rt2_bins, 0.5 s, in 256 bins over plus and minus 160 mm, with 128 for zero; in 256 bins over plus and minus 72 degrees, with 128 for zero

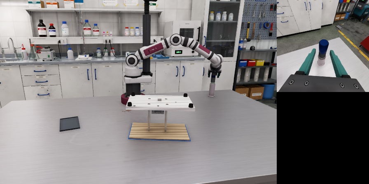R -7 593 159, -72 38 -58, 47 88 0, 50. Camera 1274 -168 449, -95 15 -28, 16 99 -1

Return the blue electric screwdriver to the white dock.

0 164 108 157 128 128 128 96
